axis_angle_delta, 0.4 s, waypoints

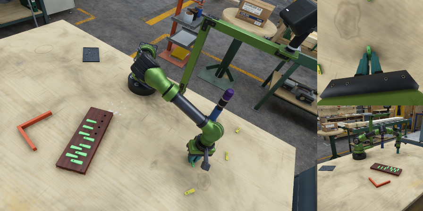R 233 432 772, 0 0 -100, 60 -80 0, 12. Camera 654 378 1460, -62 -24 -74, -53 83 18

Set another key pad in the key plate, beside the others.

position: 0.0 -0.2 0.0; rotation: -0.31 -0.94 0.11 0.2; gripper: 0.0
